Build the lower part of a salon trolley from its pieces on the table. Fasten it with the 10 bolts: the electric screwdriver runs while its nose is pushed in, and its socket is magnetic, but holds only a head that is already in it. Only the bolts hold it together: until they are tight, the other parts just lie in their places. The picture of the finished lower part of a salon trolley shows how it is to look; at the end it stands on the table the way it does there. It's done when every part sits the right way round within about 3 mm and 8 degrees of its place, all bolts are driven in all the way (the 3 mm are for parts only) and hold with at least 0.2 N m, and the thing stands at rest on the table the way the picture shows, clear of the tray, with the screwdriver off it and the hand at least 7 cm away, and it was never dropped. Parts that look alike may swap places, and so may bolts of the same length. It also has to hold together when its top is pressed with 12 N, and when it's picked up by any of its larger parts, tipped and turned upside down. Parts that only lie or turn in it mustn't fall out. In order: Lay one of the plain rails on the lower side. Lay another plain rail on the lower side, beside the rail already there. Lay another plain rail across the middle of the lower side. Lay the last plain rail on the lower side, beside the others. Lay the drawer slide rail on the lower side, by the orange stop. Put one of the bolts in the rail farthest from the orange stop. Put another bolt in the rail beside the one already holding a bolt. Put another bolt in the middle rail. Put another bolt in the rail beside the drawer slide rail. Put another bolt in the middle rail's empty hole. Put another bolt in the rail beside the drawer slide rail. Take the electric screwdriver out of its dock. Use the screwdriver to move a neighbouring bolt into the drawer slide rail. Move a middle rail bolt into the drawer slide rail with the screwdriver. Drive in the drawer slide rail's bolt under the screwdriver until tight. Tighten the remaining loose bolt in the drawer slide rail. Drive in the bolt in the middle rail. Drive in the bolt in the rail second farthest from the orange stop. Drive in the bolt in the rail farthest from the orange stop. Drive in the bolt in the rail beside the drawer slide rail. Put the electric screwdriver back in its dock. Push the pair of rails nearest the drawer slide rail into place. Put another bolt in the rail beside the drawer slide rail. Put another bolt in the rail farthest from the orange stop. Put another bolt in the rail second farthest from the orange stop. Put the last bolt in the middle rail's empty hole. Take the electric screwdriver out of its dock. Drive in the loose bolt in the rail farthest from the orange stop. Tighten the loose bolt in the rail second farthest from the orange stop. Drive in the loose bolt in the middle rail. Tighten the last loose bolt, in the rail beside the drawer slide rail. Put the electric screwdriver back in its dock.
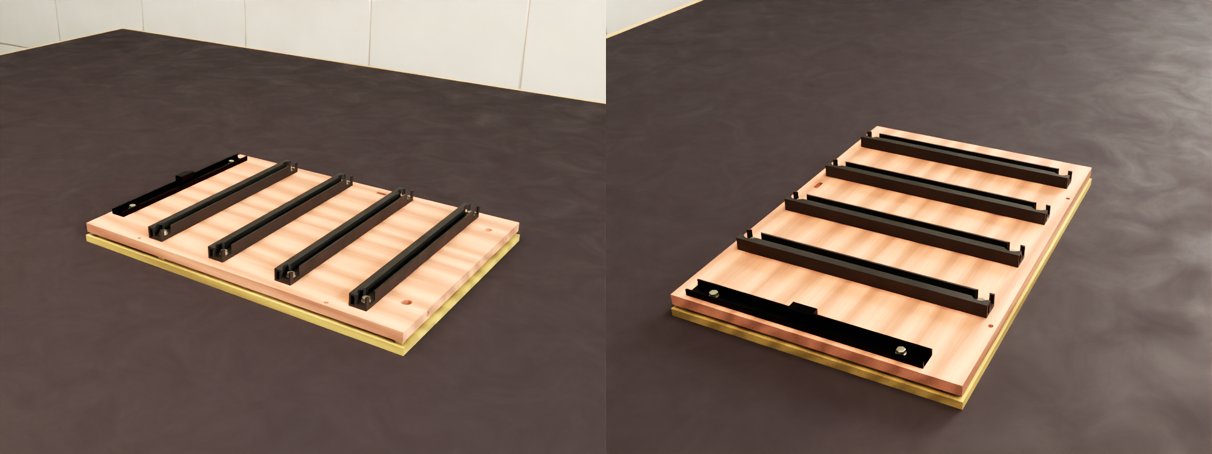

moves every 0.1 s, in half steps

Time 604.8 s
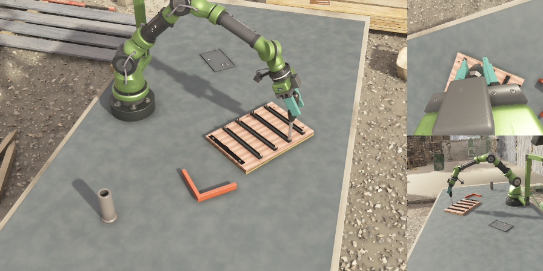C541 R571762578544588484464501407035e481690625

hold
hold
hold
R500512500
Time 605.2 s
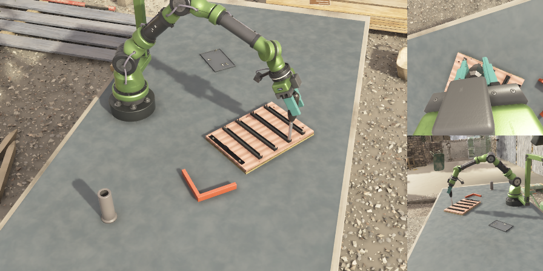C541 R571762578544588484464501407035e481690625

hold
hold
hold
R500512500
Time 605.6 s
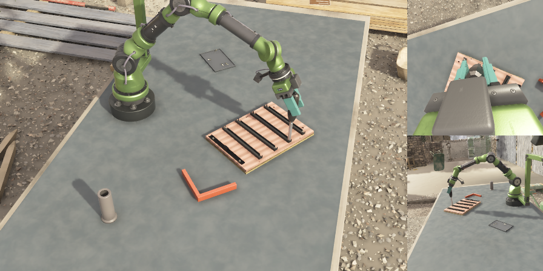C541 R571762578545588484464501407035e481691625

hold
hold
hold
hold
